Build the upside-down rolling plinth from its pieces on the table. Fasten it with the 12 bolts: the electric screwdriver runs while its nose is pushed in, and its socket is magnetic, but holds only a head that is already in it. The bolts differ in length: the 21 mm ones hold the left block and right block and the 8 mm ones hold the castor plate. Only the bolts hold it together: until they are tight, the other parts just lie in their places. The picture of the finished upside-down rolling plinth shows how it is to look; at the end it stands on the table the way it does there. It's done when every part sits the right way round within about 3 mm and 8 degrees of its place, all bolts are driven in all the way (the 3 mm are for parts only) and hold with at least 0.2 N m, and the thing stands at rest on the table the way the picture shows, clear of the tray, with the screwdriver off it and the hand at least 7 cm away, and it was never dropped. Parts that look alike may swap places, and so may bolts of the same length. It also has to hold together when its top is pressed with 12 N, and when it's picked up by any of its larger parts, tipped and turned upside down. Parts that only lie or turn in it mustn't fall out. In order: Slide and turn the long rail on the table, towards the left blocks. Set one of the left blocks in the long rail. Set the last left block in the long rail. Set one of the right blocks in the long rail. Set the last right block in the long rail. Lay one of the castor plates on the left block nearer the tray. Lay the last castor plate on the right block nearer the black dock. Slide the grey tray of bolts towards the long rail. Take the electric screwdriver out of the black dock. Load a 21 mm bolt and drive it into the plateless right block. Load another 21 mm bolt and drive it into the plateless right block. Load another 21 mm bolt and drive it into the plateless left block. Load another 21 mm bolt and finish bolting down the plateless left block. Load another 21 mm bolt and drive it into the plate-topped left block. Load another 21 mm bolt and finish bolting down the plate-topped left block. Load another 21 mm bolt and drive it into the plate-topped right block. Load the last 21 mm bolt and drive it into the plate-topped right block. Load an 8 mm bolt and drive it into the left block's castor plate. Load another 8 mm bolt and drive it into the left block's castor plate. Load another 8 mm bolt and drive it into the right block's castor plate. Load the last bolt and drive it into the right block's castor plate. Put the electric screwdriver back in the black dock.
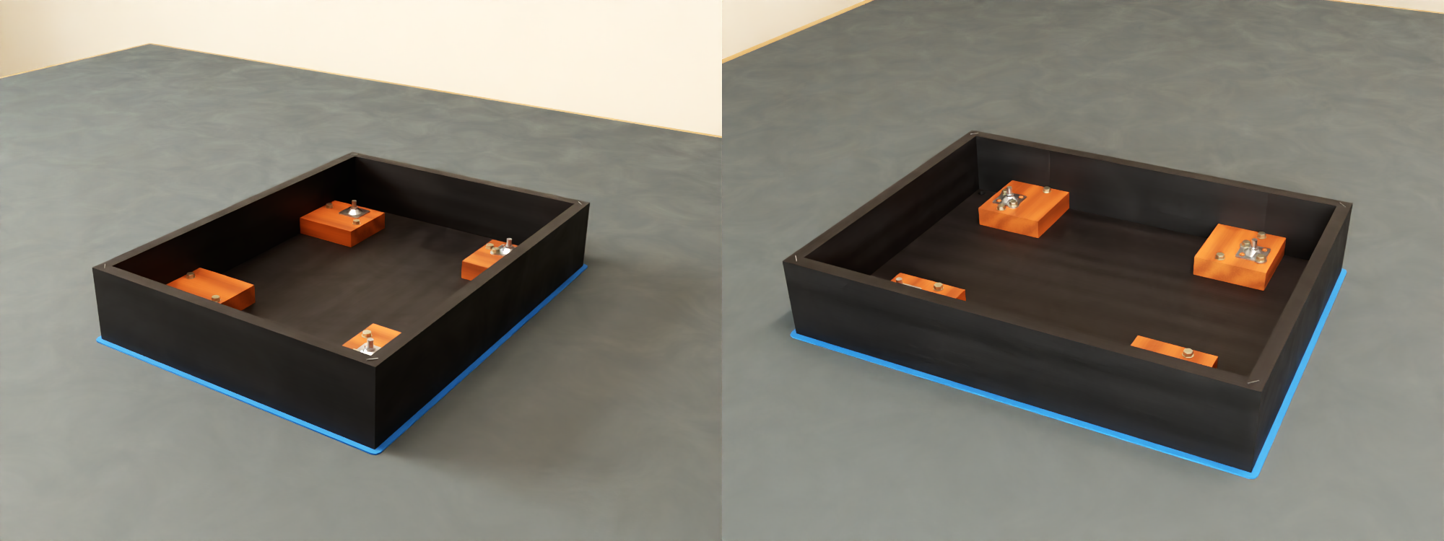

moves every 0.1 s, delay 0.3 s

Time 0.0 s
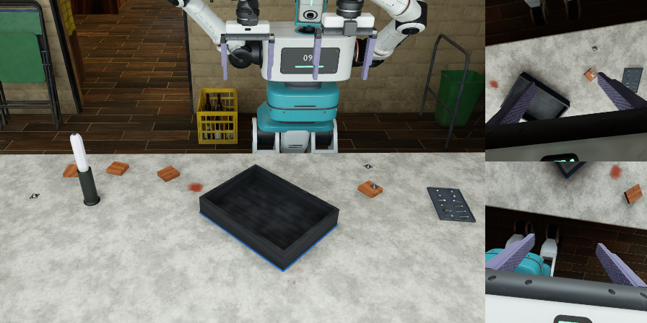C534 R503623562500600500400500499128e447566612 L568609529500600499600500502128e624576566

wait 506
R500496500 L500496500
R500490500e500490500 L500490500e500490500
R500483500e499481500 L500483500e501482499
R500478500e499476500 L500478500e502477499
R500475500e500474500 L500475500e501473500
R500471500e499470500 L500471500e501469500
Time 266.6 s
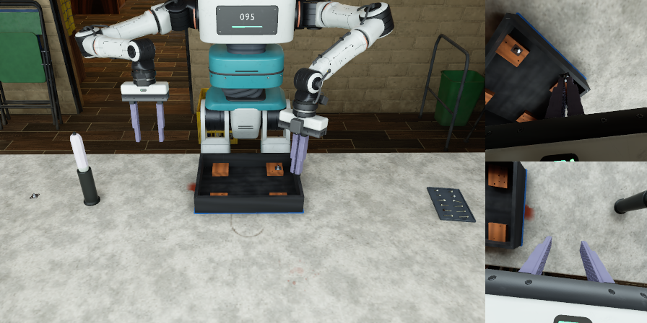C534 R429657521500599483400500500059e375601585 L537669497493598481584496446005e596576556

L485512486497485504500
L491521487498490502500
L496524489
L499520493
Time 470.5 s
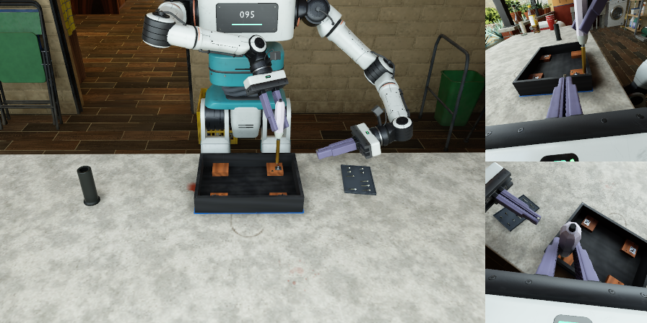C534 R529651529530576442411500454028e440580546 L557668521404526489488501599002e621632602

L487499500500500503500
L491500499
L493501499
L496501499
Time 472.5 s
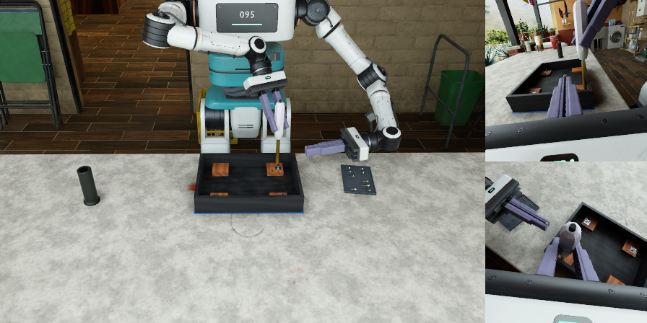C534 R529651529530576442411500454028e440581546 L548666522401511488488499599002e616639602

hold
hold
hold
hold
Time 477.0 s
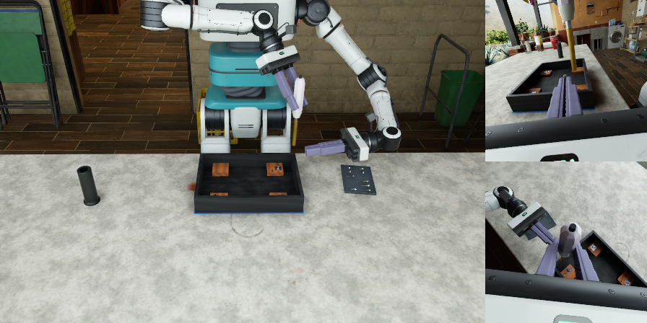C534 R543628523544578455428500431028e439569548 L548666522401511488488499599002e616639602

R504503498
R501506500
R500505501
R500503500
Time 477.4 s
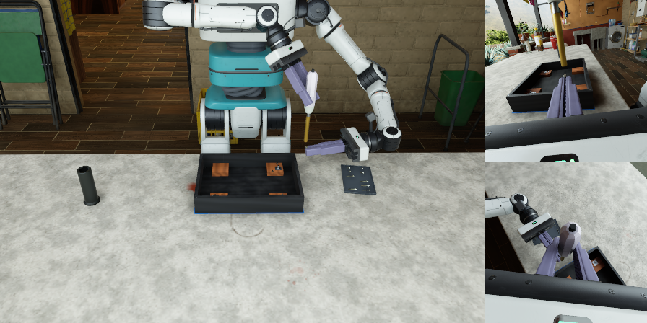C534 R551624520551577461439500421028e440570547 L548666522401511488488499599002e616639602

R500501500
hold
hold
hold
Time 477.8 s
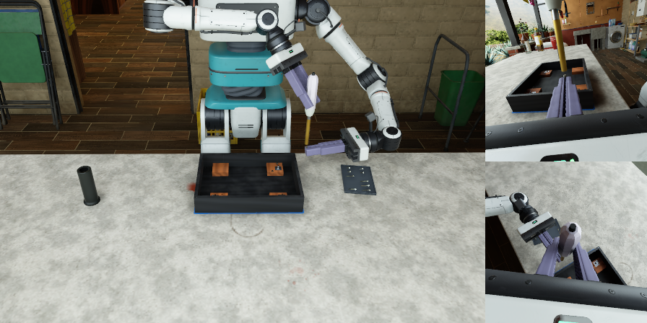C534 R551626520551576461439500421028e441571547 L548666522401511488488499599002e616639602

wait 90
R500501500
R500502500
R500503500
R500503500
R500502500
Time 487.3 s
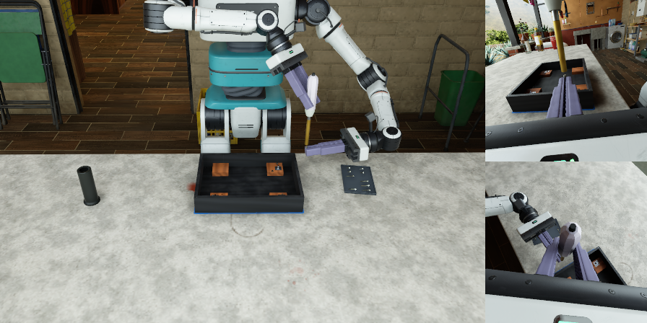C534 R551626520551576460439500421028e441571547 L548666522401511488488499599002e616639602

R500502501
R500502501
R500501500 L500499500500499500500
R499501500500503500500 L500499500500496500500
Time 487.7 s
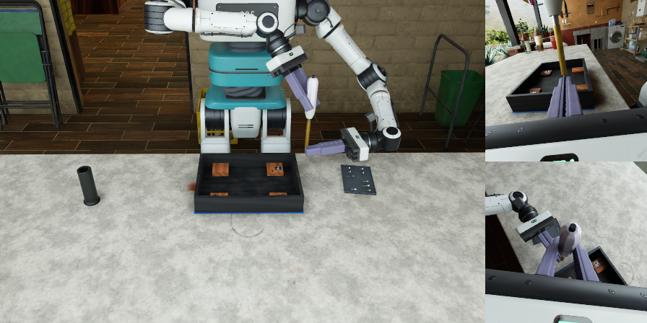C534 R551628520551576460439500421028e441571547 L548666522401511488488499599002e616639602

R499501499500508499500 L500499500500493501500
R500501500500512500500 L500499500500489501500
R500500499500515500500 L500498499499485501500
R499500500500517500500 L501498500499483501500e510496534
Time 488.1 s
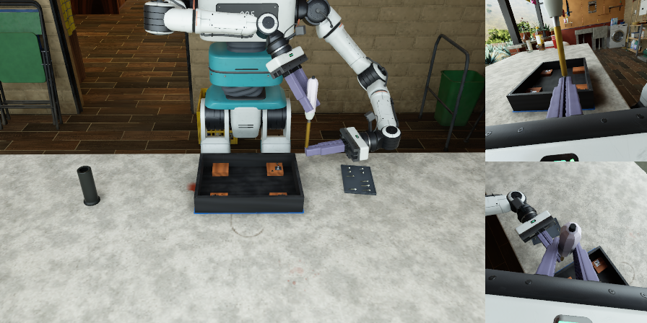C534 R551628520550576460437500422028e441572547 L548666522402512486485499599002e616639604

R499500500500517500500 L500498500500483501500
R499501499500517500500 L500499499500483501500
R499501500499516500500 L500499499500484501500
R499501500499513499500 L500499499500487501500e495504524
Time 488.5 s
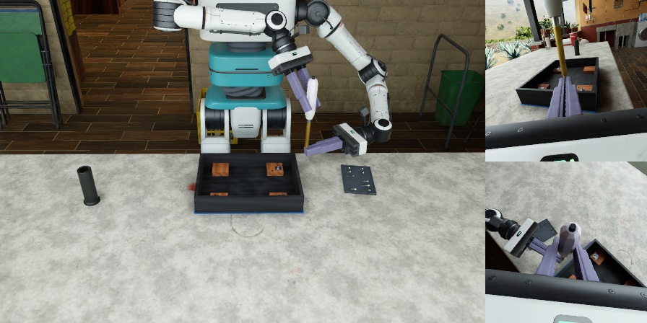C534 R550628520540577450422500438028e448569548 L548666522407511465465499594001e620638617

R499501500500509499500 L500498499499491501500
L500498500
R500501500500501500500
hold
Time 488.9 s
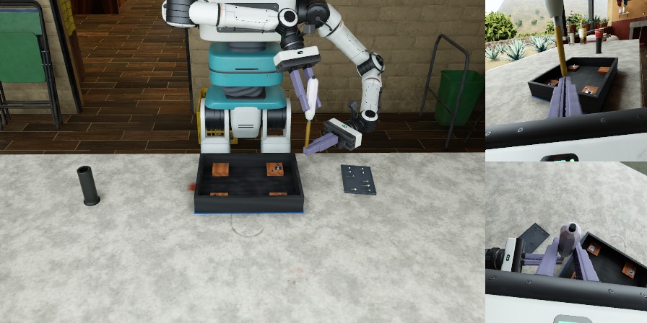C534 R550628519527576441409500458028e457568549 L549666522418512444443498582001e620638630

hold
R500501500501500500500
hold
L500499500
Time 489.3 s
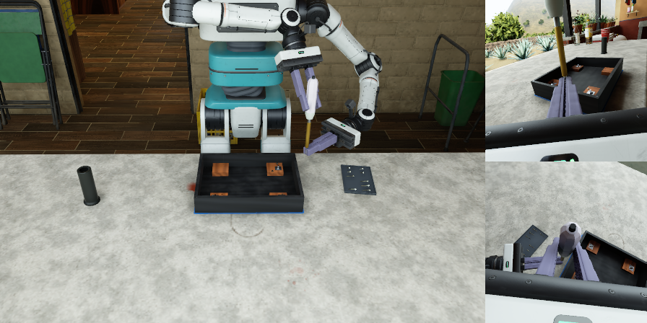C534 R550628519525576440408500462028e459567550 L549666522420511441440499580001e619639632

hold
hold
hold
hold
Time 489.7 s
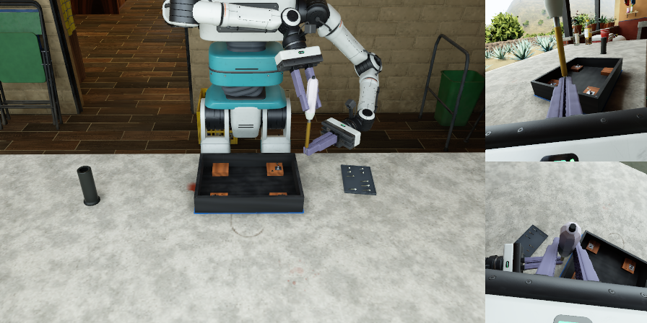C534 R550628519525576440407500462028e459568550 L549666522420511441441499580002e619639632

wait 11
R500501500500498500500 L500499500500501500500
R501500500500495500500 L500499500500505501500
R501500500501491500500 L500499500499510501500
R501500500501487500500 L500499500499513501500
R501500501500485500500 L500499501500515500500
R501500501500483500500 L500499501500516500500
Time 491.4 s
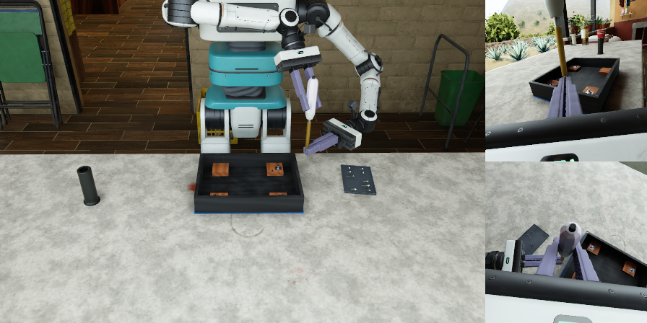C534 R550628519529576442411500455028e456568549 L549666522415510448447499585002e620639628

R501500500500482500500 L499499500500517500500
R501500500500483501500 L499500500500517500500
R501500501500485500500 L499500501500515500500
R501501501500488500500 L500500501500512500500
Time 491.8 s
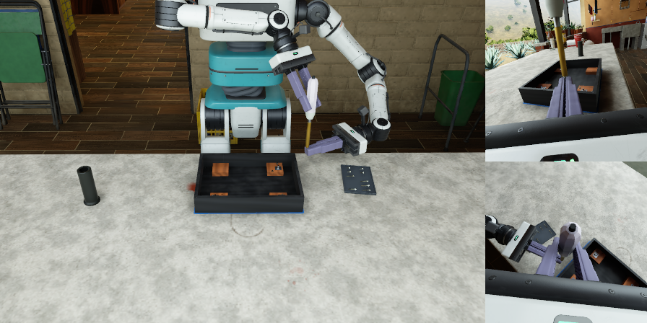C534 R551628520543576451425500434028e446570547 L549666522405510471470499595001e618639614

R500500500500492500500 L500499501500508500500
hold
L500499500
hold
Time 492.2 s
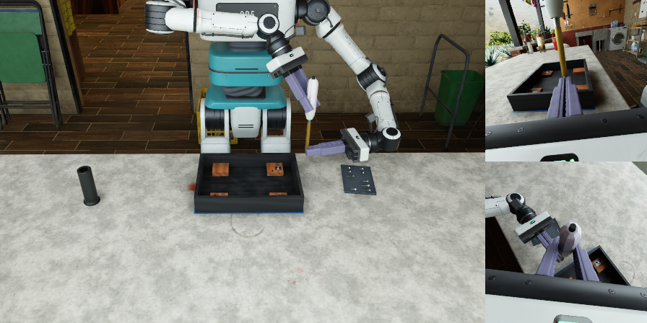C534 R551628520551576460438500422028e442571547 L549666522401510488488499599002e615639603

hold
hold
hold
hold
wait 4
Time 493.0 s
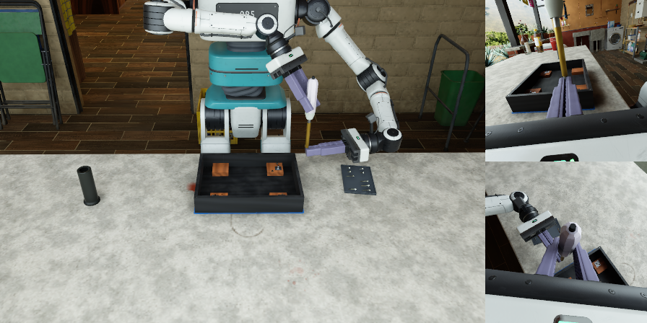C534 R551628520552576461439500421028e441572547 L549666522401510489489498599002e615639601

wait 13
R500498500
R500496500
R501494500
R501494500
R500495501
R500496501
hold
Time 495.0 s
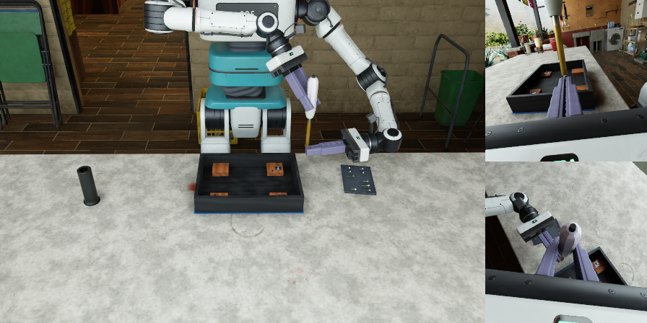C534 R551627520551576460439500421028e441571547 L549665522401509489489499599002e615639601

hold
hold
hold
hold
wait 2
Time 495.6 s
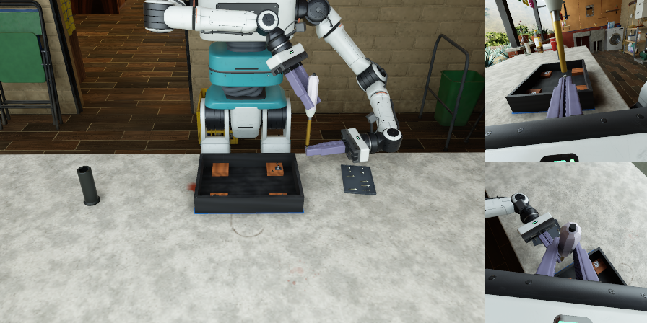C534 R551626520551576460439500421028e441570547 L549666522401510489489499599002e615639601

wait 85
R500500500
R500502500
R500503500
R500502500
R500502500
R500502500
R500502500
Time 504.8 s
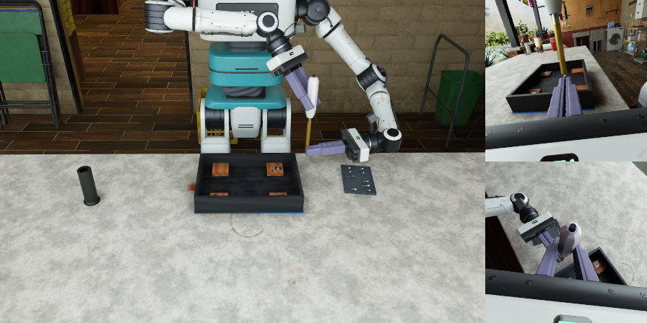C534 R551627520551576460439500421028e441571547 L549666522401510489489499599002e615639601

R500502501
R499501501500502500500 L500499500500498500500
R499500500500505500500 L500499500500494501500
R499500500501509500500 L500498499500490501500
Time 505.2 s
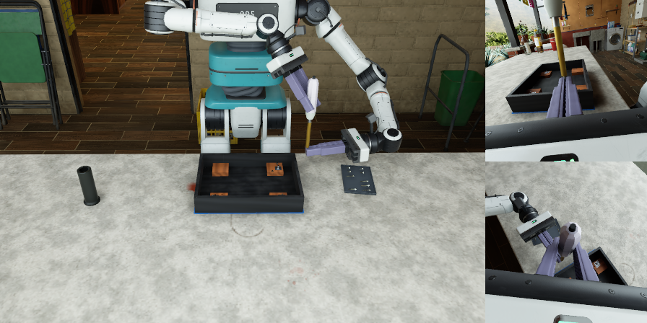C534 R551628520551576460439500421028e441571547 L549666522401510489489498599002e615639601

R499500499501513500500 L500499499500487501500
R500500499500516500500 L500499499500484500500
R500500500500518500500 L501499500500483500500
R499499501500518500500 L501500500499483500500
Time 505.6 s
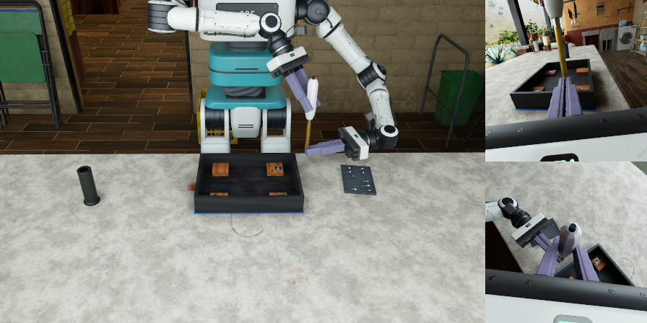C534 R551628520546576454429501430028e445570547 L549666522404509475475498597002e617639610

R498499500500517499500 L500500499499483500500
R499499500500515499500 L500500499500485501500
R499500500500511500500 L501500500500489501500
R500501501500507500500 L501500500500494500500
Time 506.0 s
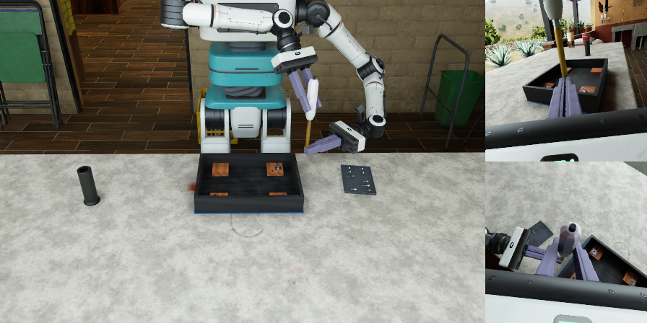C534 R550628519531576444413500451028e454568549 L549665522414510451450499587002e619639626

L500500499500498500500
hold
hold
hold
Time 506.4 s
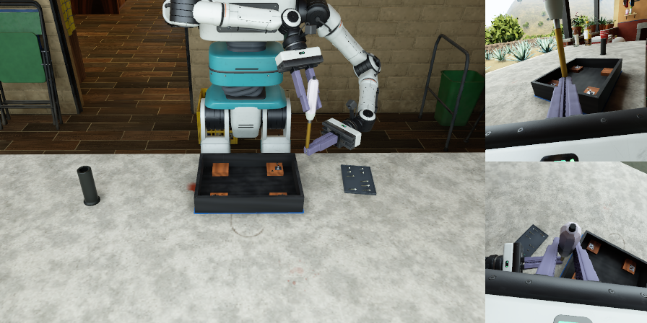C534 R550629519525576440407500462028e459567550 L549666522420510441441499581001e618640632

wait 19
L500500500
hold
hold
L500500500500499500514
L500500500500499500513
hold
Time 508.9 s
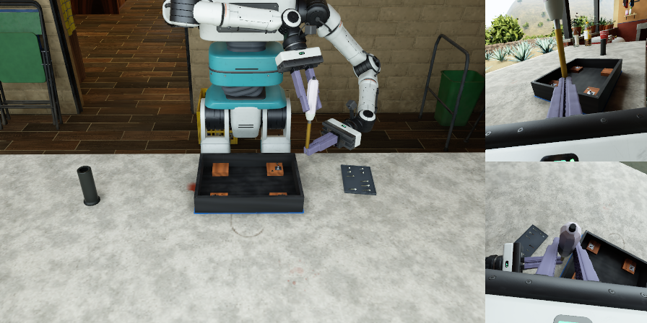C534 R550629519525576440408500462028e459567550 L549666522419509442441499581001e618640632

hold
hold
hold
L503500503
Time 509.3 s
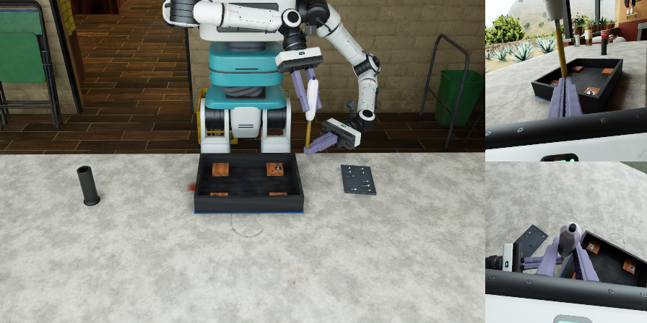C534 R550629519525577441408500462028e459568550 L549666522420509441440499580014e618640632

L511500508500500499500
L513501509498501496495
L510502505494502491500
L506503502491502487500
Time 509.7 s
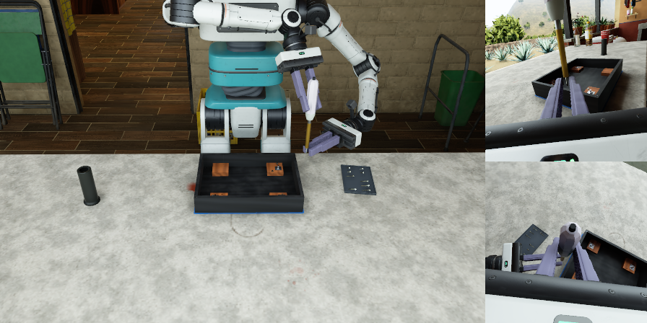C534 R550629519525577441408500462028e459568550 L550666523420509441440499580014e618640633

L505503500490502485500
R497497500 L504503499490503485500
R492495500 L504503499491504485500
R482495499500499500500 L504503499491504484500
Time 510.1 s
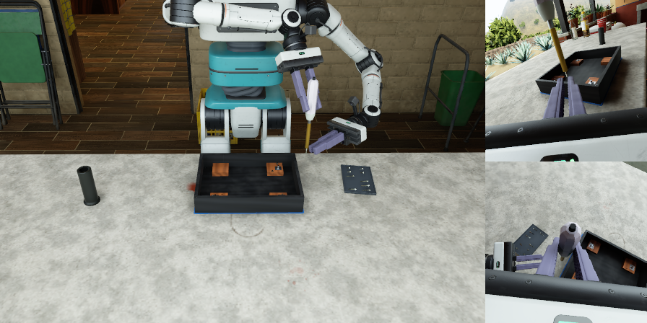C534 R550629519525576440408500462028e459568550 L554667525421516441443516581008e621637635

R470498500 L504503499490504484500
R461500500500499500500 L504503499490504485500
R455501500500498500500 L504503499490505485500
R452501500 L505503499491506485500
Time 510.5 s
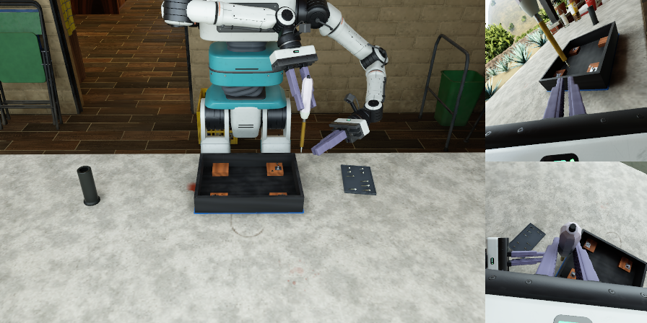C534 R544627519525576441408500461028e455567549 L556668524422527443455540580008e624633634

R451502499500499501500 L505503499491506485500
R452502499501498501500 L505503499491506485500
R453502499 L504502499491507485500
R453502500500499500500 L504502499491507485500
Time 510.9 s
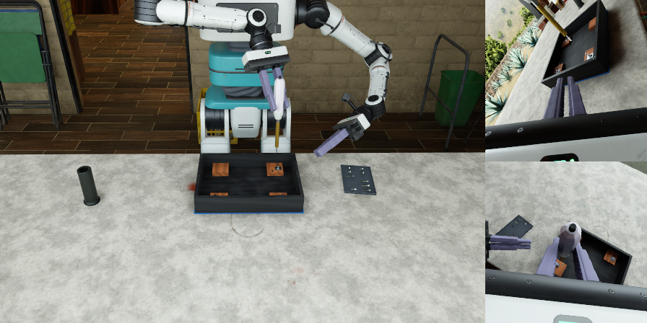C534 R524628519527576441409501459028e434566549 L558669524425536444473560575008e627629632

R453502500 L504503500492508485500
R453502499500498500500 L504503500492508486500
R453502499 L505503499492508486500
R458508500500499501500 L505503499492509486500
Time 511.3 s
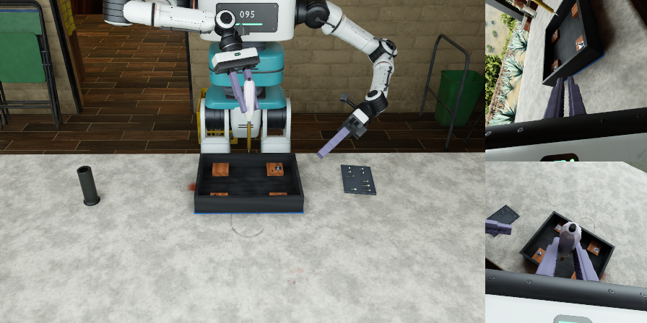C534 R503629519529576442410501456028e411568554 L560671524429546446497574567008e630625629

R469518500500499501500 L505503499492510486500
R482523500 L506503499492510486500
R493523500 L505503500493510486500
R499518500 L505503500493510486500
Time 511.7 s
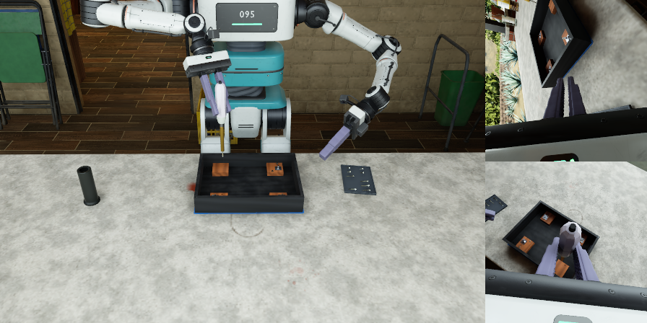C534 R484632518530576443411501454028e390572567 L562672523433554450522580556008e632621626

R501511500 L505502499493510486500
R500507500 L505502499493511487500
R500505500 L505503500493512487500
L505503500494512487500
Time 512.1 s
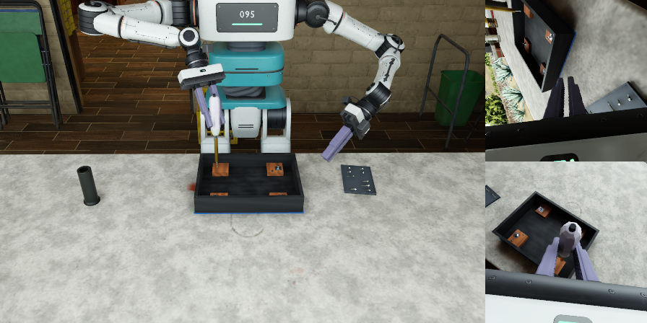C534 R481642518530577443411500454028e387579569 L564673523439564453550577539008e633618622

R500500501 L505502500494512487500
L505502500494512488500
L505503499495513488500
R500499500 L505503499495513488500
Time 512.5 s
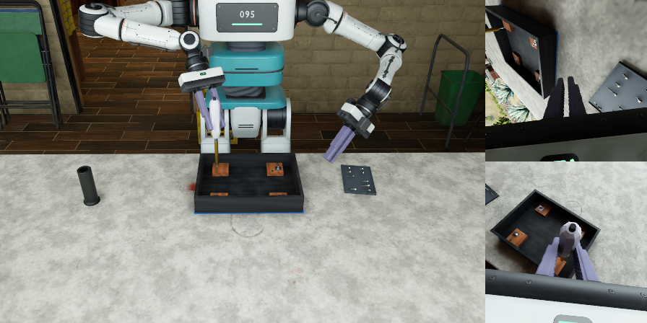C534 R481644518530577443411500454028e387580569 L566675523443570457569569523008e633617620

L505502500495513488500
L505502501495514488500
L505502500496514488500
L506503500496514489500
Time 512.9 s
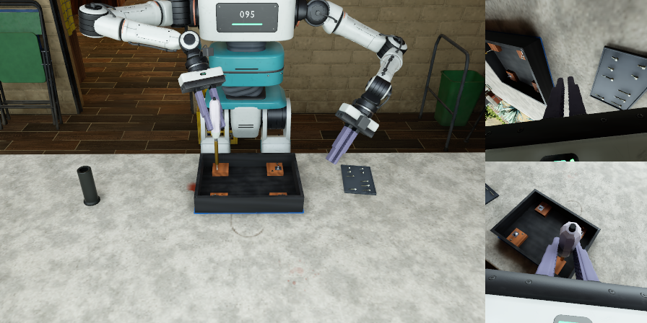C534 R481644518530577443411500454028e387580569 L569676523449577462583556502008e633618616

L506503500496514489500
L506502500497514489500
L505502499497515489500
L505502499497515490500
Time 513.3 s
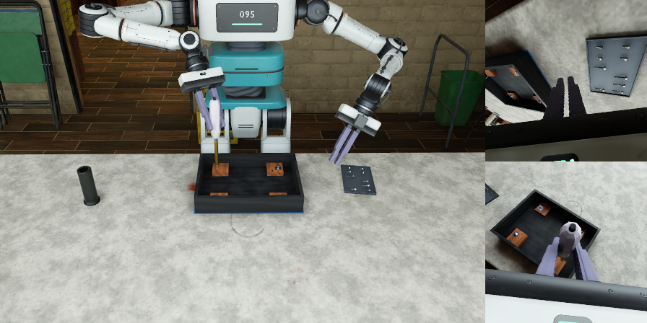C534 R481644518530577443411500454028e387580569 L571677523456583467590539479008e632618613

L506502500497515490500
L505502500498516490500
L505503500498516490500
L506502499498516490500
